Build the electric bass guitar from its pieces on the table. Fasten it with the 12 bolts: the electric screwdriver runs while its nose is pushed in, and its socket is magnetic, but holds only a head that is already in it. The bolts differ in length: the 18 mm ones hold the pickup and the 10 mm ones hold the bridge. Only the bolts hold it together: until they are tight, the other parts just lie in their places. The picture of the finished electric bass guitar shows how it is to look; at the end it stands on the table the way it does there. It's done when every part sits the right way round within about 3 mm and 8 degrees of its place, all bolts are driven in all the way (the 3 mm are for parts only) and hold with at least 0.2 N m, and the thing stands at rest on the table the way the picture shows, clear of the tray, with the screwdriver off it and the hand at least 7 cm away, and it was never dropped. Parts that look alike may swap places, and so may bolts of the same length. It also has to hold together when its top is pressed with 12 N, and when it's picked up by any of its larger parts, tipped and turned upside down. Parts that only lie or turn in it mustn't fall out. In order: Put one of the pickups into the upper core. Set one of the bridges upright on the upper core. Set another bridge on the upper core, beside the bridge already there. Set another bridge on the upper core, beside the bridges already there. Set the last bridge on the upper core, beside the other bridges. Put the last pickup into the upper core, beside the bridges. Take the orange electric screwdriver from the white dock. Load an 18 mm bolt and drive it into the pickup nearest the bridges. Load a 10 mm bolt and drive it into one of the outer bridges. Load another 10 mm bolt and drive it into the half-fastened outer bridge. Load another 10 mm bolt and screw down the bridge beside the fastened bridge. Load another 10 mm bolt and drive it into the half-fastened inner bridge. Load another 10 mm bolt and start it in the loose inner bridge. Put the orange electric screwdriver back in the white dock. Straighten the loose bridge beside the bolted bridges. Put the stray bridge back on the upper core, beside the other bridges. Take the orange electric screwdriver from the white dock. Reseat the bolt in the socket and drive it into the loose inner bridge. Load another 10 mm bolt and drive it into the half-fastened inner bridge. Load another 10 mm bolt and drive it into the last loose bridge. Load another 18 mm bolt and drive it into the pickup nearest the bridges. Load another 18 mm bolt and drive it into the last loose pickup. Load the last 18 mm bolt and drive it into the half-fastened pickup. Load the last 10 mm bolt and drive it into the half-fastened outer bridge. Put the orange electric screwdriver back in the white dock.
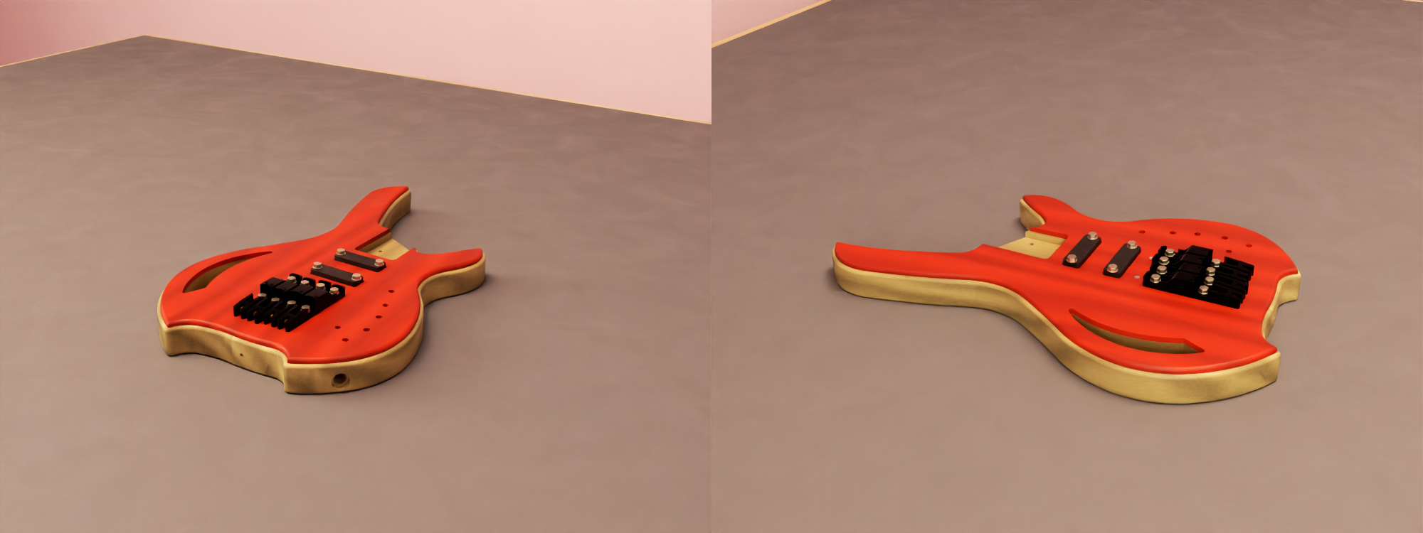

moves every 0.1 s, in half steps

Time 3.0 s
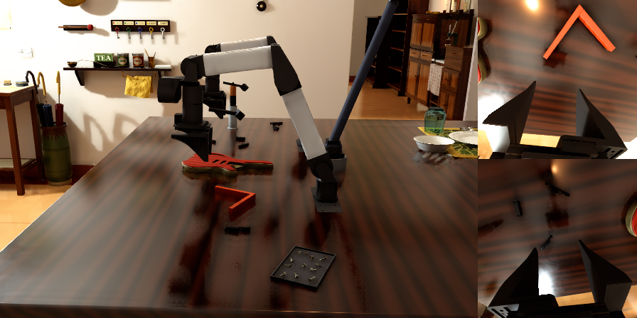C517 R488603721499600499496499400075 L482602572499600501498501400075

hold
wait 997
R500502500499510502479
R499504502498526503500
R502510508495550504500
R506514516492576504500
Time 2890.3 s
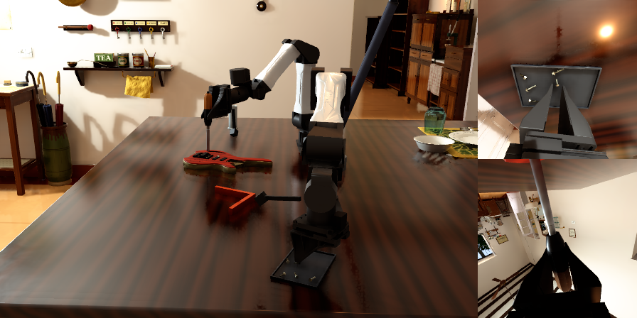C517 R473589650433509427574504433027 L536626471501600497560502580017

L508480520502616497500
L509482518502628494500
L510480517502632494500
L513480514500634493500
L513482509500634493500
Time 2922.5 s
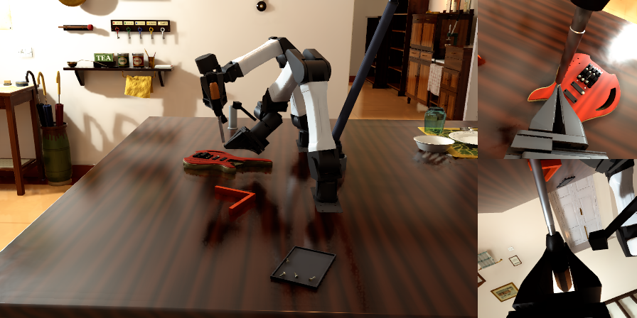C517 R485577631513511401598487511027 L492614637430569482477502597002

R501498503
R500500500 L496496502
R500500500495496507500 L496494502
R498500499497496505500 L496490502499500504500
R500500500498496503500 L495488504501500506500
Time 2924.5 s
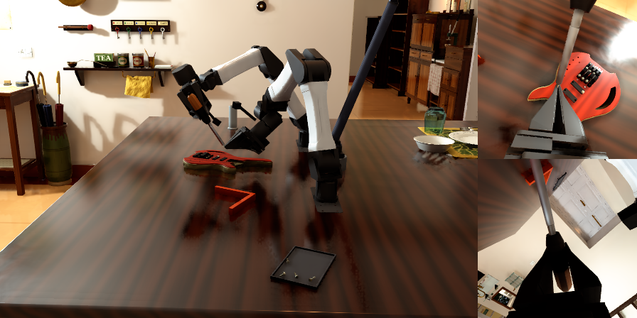C517 R475584629519510402585449511027 L492613637431570482477501597002

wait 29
L487476501
R514502500 L486472500501498516500
R516506499 L484466499502496518500
R519510496501494491500 L481460499502496521500
R521514498502494490500 L478454500503494524500
R524516500504494488500 L475448497503494527500
R524516500
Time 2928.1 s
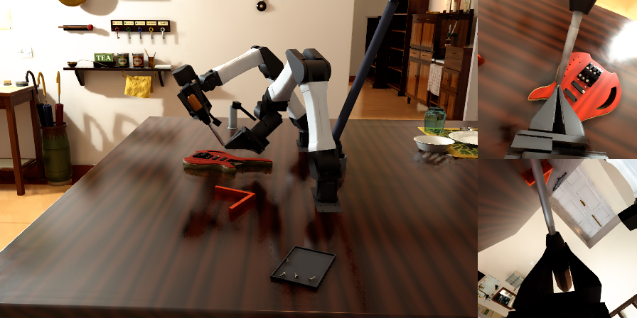C517 R475585629519510402585448511027 L492613637431570482477502597002

R522514500 L476450500
R516508501 L480458501501496523500
R510498502500496493500 L486470500500496517500
R506494502501496496500 L490478500500498514500
R503492502498496499500 L493484500499498512500
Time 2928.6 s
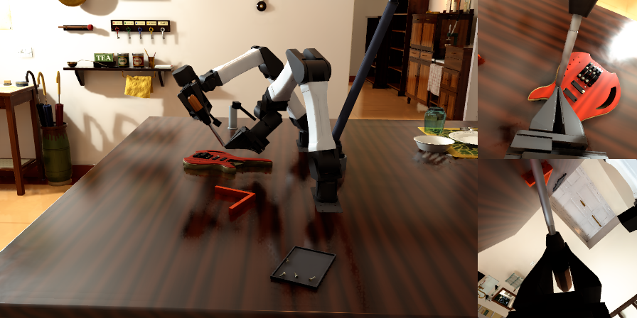C517 R475585629519510402585448511027 L492613637431570483477501597001

R503490502 L493486500500498510500
hold
R506496502498496499500
hold
hold
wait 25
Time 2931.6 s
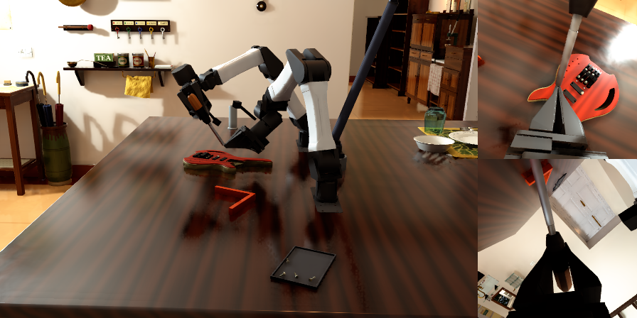C517 R475584629519511402585449511027 L491613637430569482477501597001

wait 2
R507496500 L494488501
R504494501 L494486501501500506500
L494488501501500503500
L497490501
R503492499497496501500 L497494501
R502490501 L499496502500500500500
hold
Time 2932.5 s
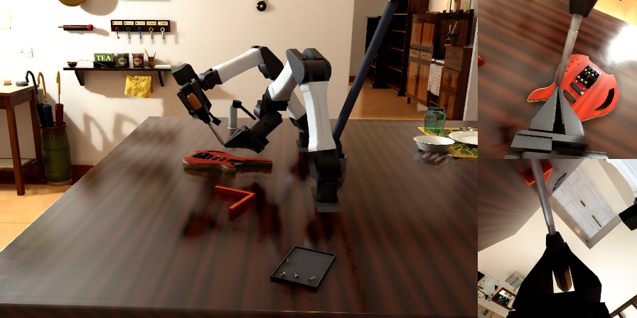C517 R474584629519511402585449511027 L491612637430569482477501597001

R502488501
R503490499496496502500
L500498500
hold
hold
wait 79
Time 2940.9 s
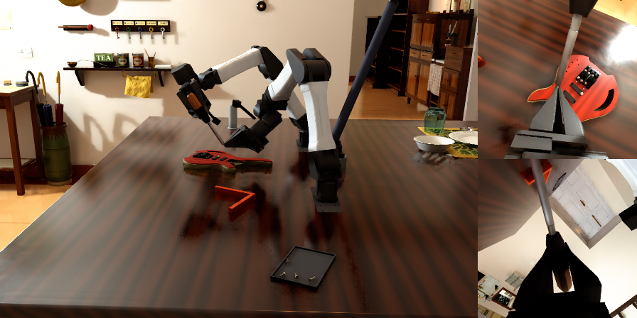C517 R474583629519510402585449511027 L491612637430569482477501597001

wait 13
L500498500500500500523
hold
hold
hold
hold
hold
hold
hold
R497492501497498505500
R483490500498504510500
R469488503498514520500
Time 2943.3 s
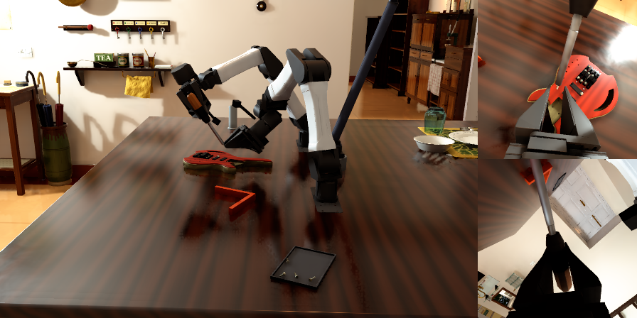C517 R474583630519511402585449511027 L491612637430569482477501597024

R456486514500528532500
R452482527502542540500
R453474543503554546500
R455468554505560549500
R457468558505566552500
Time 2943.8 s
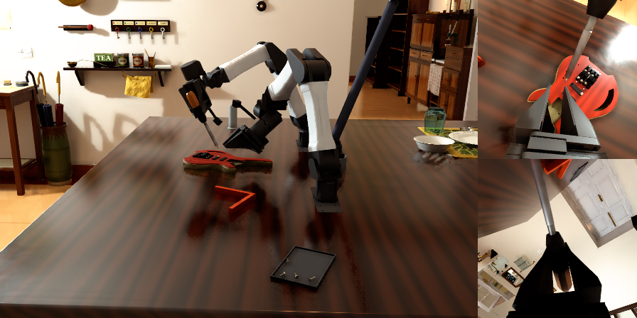C517 R470584635496516401592461490027 L491612637430569482477501597024

R460466558505566552500
R463466557505568552500
R463464557505568552500
R463462557504570554500
R465460558504570554500
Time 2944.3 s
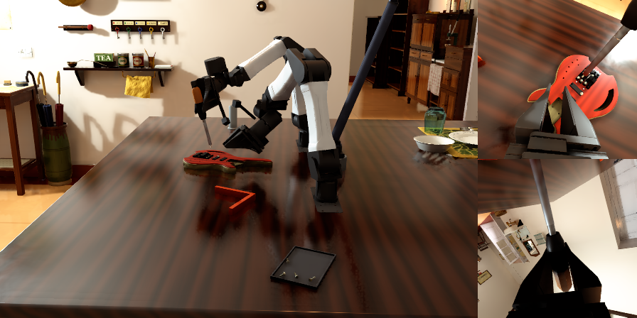C517 R469583646458517411588482455027 L491612637430569482477501597024

R468458556504568554500
R474458552504564551500
R479462544501554544500
R483470535498542538500
R485482529498528528500
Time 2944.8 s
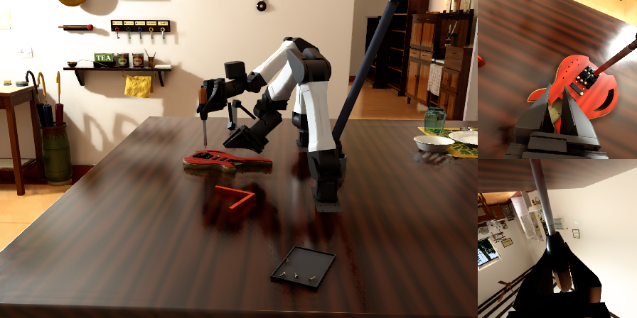C517 R469585653430512430571501429027 L491612637430569482477501597024

R485488521498516520500
R485486514
R487482508
R489482505
hold
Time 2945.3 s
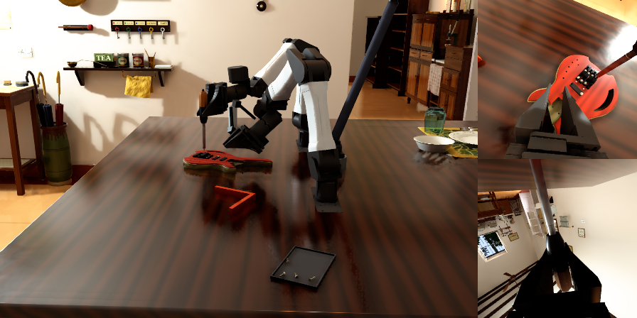C517 R468589656425511435566504425027 L491612637430569482477501597024

hold
R491470499495500514500
hold
R491472499
hold
hold
hold
hold
hold
hold
hold
hold
hold
hold
hold
hold
hold
hold
hold
hold
hold
hold
hold
hold
hold
hold
L500500500
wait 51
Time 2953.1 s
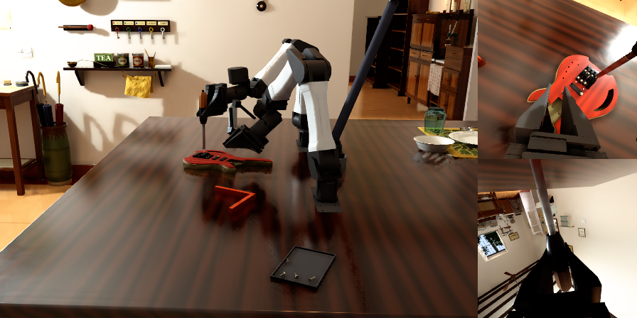C517 R468589656425510435566504425027 L491612637430569482477501597024

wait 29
L505500489500498490500
L515500474504496473500
L525494454511488449500
L532486432520480426500
L535484425528472410500
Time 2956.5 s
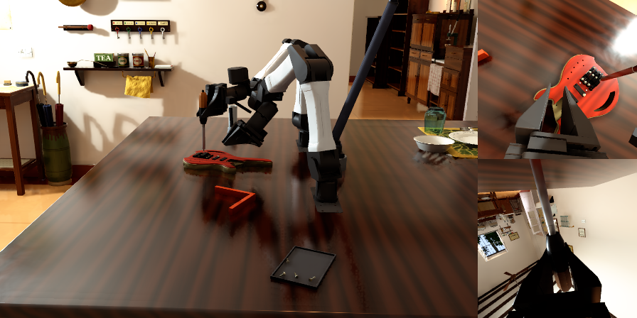C517 R468589656425510435566504425027 L490608631444581484471498596024

L537490429533466399500
L530500443536464399500
L512506462537464404500
L497514476533468421500
L485514487527476443500
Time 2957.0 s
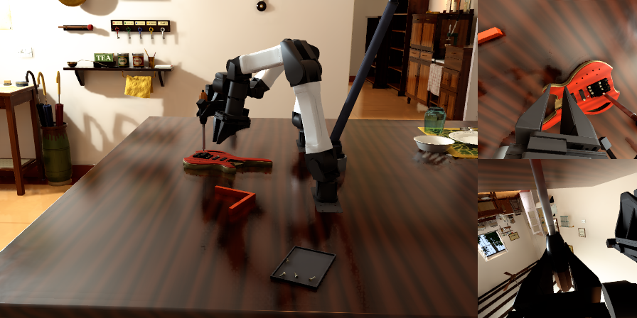C517 R468589656425510435566504425027 L485606622489599498447496585024

L490514493519486462500
hold
hold
L510504502501502491500
hold
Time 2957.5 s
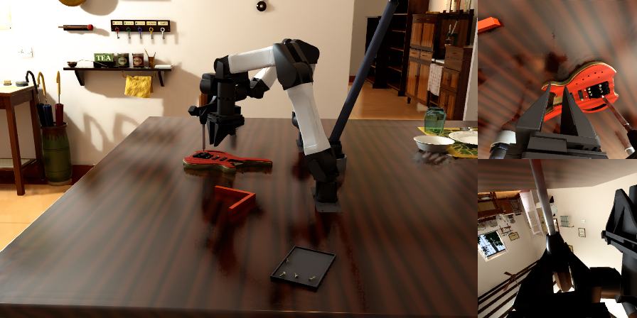C517 R468589656425510435566504425027 L484607622501600504443497582024

hold
hold
hold
hold
hold
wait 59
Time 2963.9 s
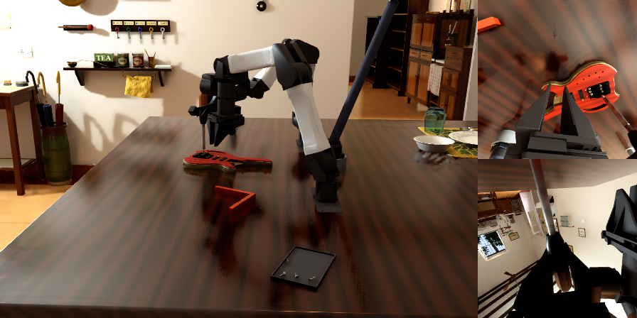C517 R468589656425510435566504425027 L484607622501600504443498582024

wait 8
R492472497
R490474498
R487474498
hold
R490476500
R493476500
R494478498
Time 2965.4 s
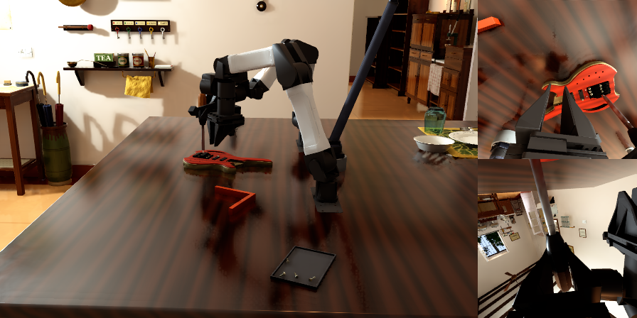C517 R467590657424511435565504424027 L484607622501600504443498582024

R495480497
R493480495
R493480495
R493480495
R495480497
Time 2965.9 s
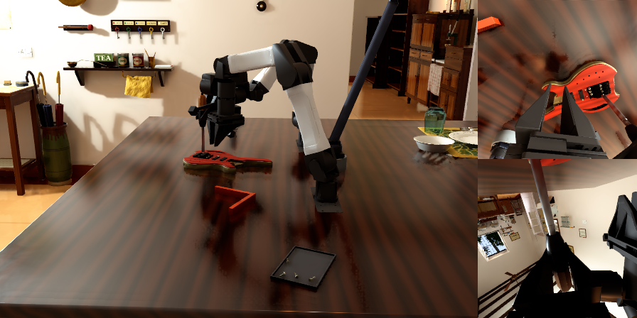C517 R467592657424511435565504424027 L484607622501600504443498582024

R495480497
R495478497
R494478498
hold
hold
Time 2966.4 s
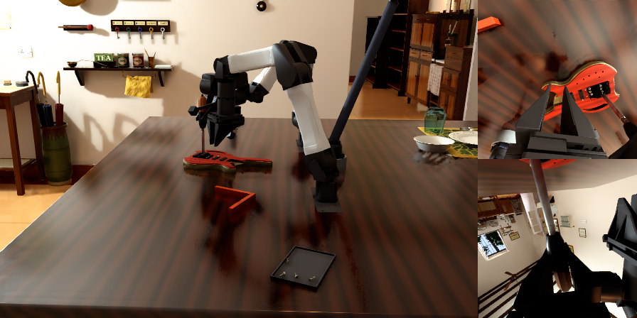C517 R467593657424510435565504424027 L484607622501600504443498582024

hold
hold
hold
hold
hold
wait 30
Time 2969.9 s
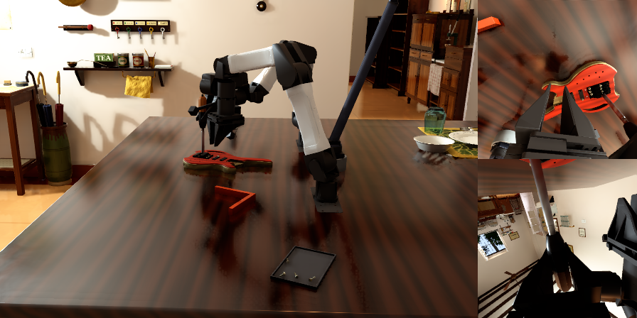C517 R467593657425510435566504425027 L484607622501600504443498582024

hold
hold
hold
hold
hold
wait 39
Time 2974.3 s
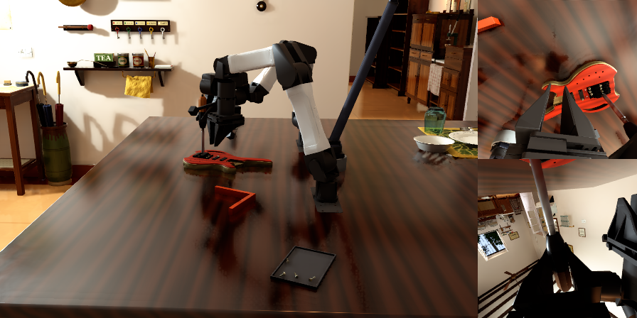C517 R467593657425510435566504425027 L484607622501600504443498582024

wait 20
R496476499
hold
R497474501
hold
hold
R498476499
hold
hold
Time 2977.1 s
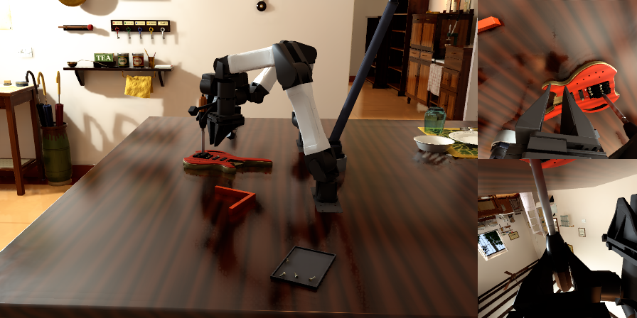C517 R468593657425509435566504425027 L484607622501600504443498582024

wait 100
L499498502499502502500
L488486506495504518500
L474470513490506539500
L469450527485514567500
L468438539479518590500
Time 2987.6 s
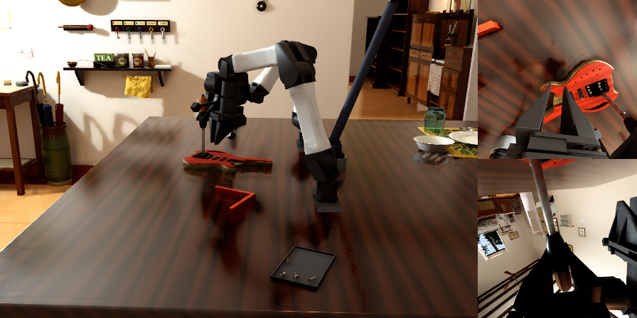C517 R468593657425509435566504425027 L485605624492600501447495585024

L477448555473522603500
L487468564469522605500
L500508566464524597500
L512540560463524581500
L518554541466520559500
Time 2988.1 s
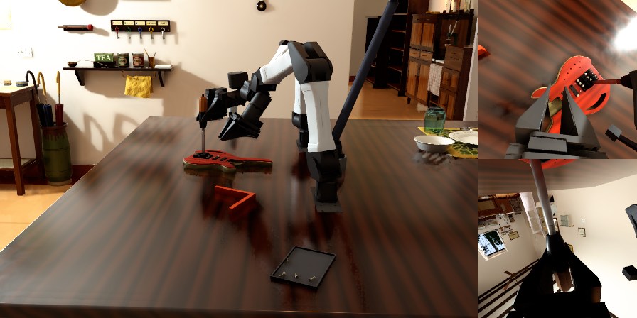C517 R468593657425509435566504425027 L489607634445583488470494595024

L516552526473516539500
L507528515485510526500
hold
L494498505498502510500
hold
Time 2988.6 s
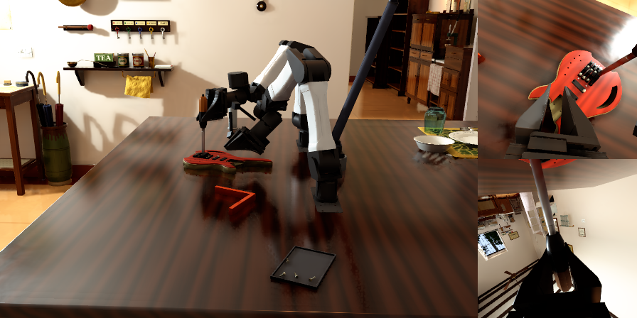C517 R468593657425509435566504425027 L492614637432572483477502597024

hold
hold
hold
hold
hold
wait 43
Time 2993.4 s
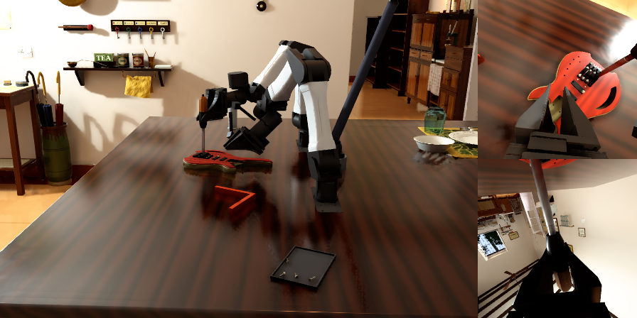C517 R468593657425509435566504425027 L492614637432571483477502597024

hold
hold
hold
hold
hold
hold
hold
hold
hold
hold
hold
hold
hold
hold
hold
hold
hold
hold
hold
hold
hold
hold
hold
hold
hold
hold
hold
hold
hold
hold
hold
hold
hold
hold
hold
hold
hold
hold
hold
hold
hold
hold
hold
hold
hold
hold
hold
hold
hold
hold
hold
hold
hold
hold
hold
hold
hold
hold
R497474498
hold
hold
R497474498
hold
R497474498
hold
hold
hold
hold
hold
hold
R497476498
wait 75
L499496502500500500500
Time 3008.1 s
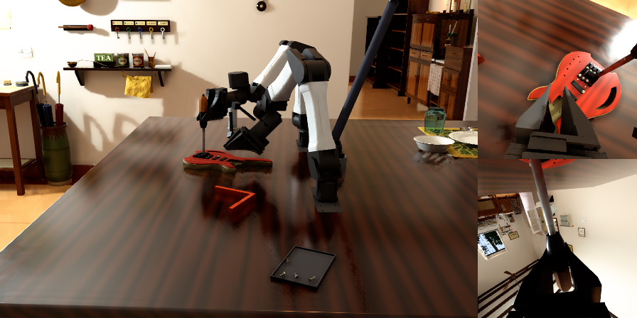C517 R468593657425509435566504425027 L492614637432571483477502597024

L503494492504498488500
L505488482508494471500
L508472467518486449500
L510458454528478432500
L515460443535472415500
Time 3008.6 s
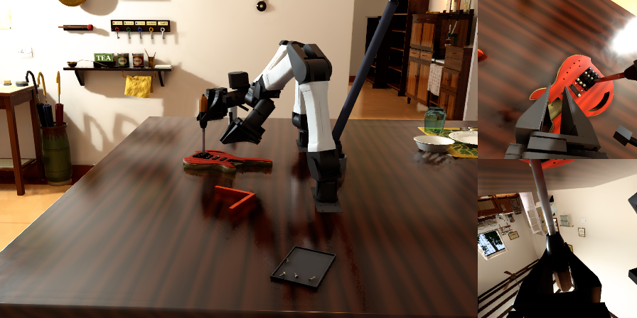C517 R468593657425509435566504425027 L488607634445583487470495595024

L523476435538466402500
L522500437536464399500
L517520444533464403500
L511536456526470421500
L504536469518478442500
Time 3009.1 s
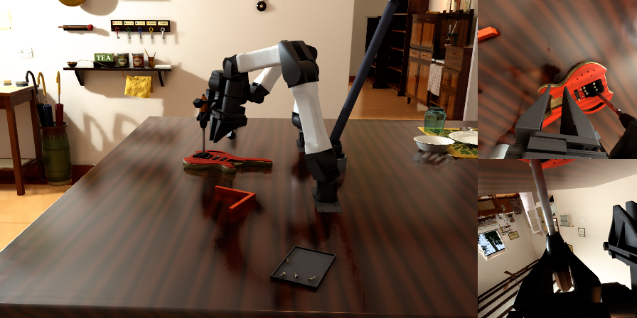C517 R468593657425509435566504425027 L483605623490599500445494584024

L507526483511488464500
hold
L511508498
hold
hold
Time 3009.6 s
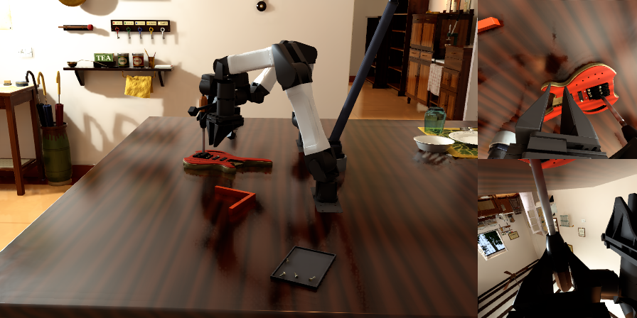C517 R468593657425509435566504425027 L484607621501600503442498581024

hold
hold
hold
hold
hold
hold
hold
hold
hold
hold
hold
hold
hold
hold
hold
hold
hold
hold
hold
hold
hold
hold
hold
hold
hold
hold
hold
L503502499
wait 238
R494478501
R492478502
R492480502
hold
R491478499
hold
hold
hold
hold
hold
hold
hold
hold
hold
hold
hold
R494476498
hold
hold
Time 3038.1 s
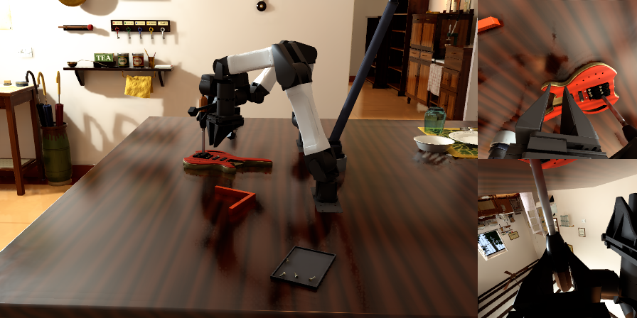C517 R468593658425509435566504425027 L484608621501600503442498581024

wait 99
L498496503498502506500
L484480509494504523500
L471462517489508548500
L464438531482516575500
L468432543477520593500
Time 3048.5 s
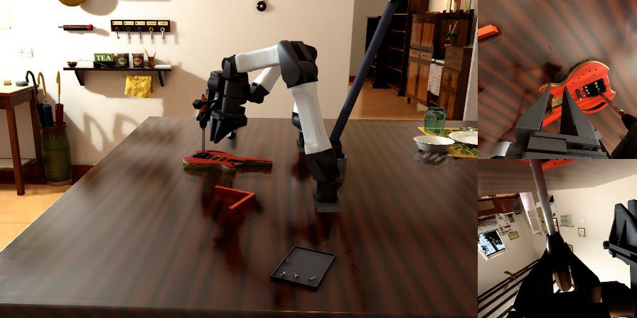C517 R468593658425509435566504425027 L484604625484599499449493586024

L479448558472524604500
L493478566467524604500
L509520565462526593500
L517546556462524576500
L518556537468520553500
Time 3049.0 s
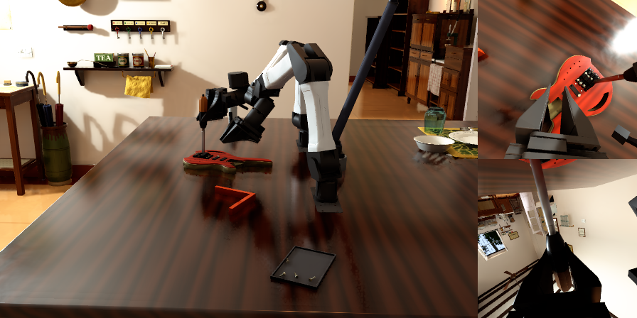C517 R468593658425509435566504425027 L490609635440579485472497596024

L517548521476514535500
L505524511
hold
L494496505499502509500
hold
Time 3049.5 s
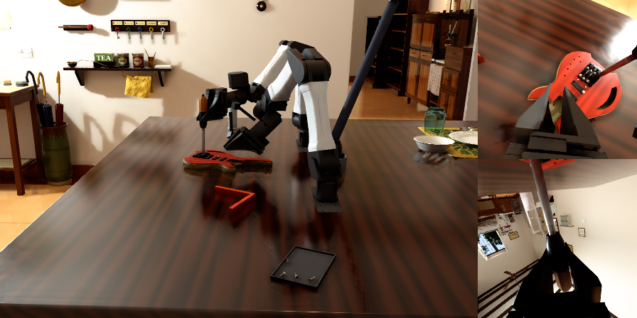C517 R468593658425509435566504425027 L492614637432571483477501597024

hold
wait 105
R494482498497500508500
R497490498498500506500
R498506499499500502500
R504524501503500495500
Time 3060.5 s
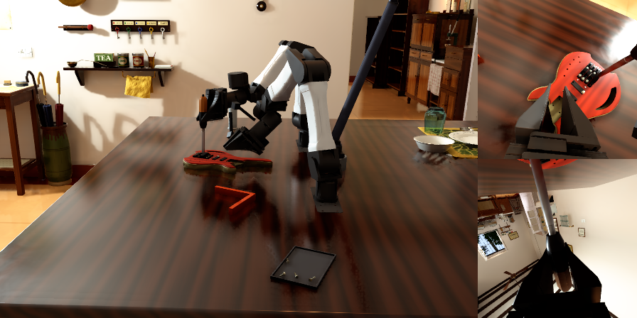C517 R468593658425509435566504425027 L492614637432571483477501597024

R508544503505502489500
R514564507509502480500
R516578511512502476500
R518582513512502472500
R519584511513502470500
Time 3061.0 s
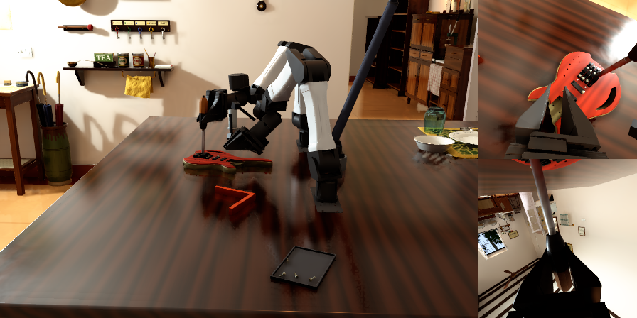C517 R468595657425509435566504425026 L492614637432571483477501597024

hold
R516580511
hold
hold
hold
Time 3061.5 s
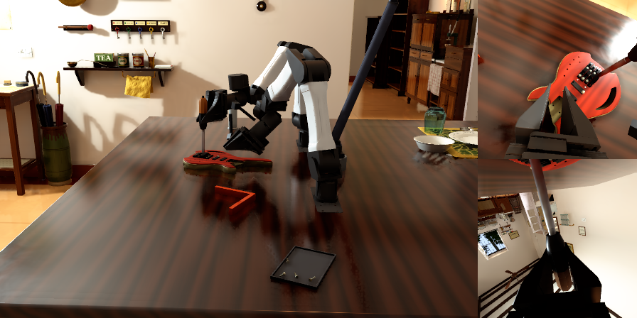C517 R468596657425509435566503425027 L492614637432571483477501597024

R516570511
R516558511513500477500
R512538508511500484500
R505510506507500493500
R501492503503500499500
